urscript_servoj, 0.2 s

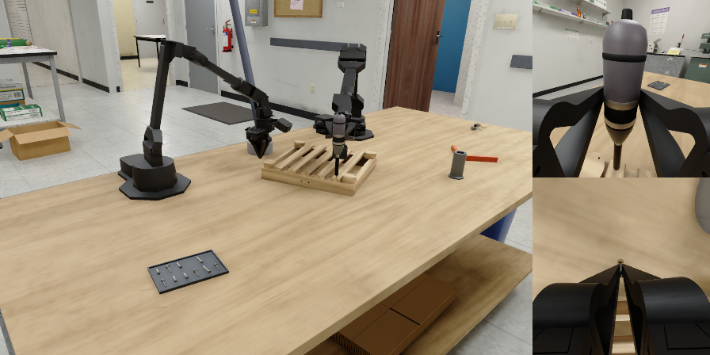R joints 81 14 109 0 57 58, 122 -94 39, 1 0 -100, -39 92 0, 2. L joints 55 33 91 2 -33 -3, 449 -68 179, 60 -80 -1, -80 -60 -1, 35. Camera 1199 -961 512, -71 59 -37, 64 77 0
servoj([1.4102, 0.2389, 1.9039, -0.0054, 0.9971, 1.0113]) # right
rq_move(249) # right
servoj([0.9521, 0.5681, 1.5936, 0.0431, -0.5774, -0.0515]) # left
rq_move(119) # left

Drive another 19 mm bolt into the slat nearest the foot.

rq_move(255) # right
rq_move(158) # left
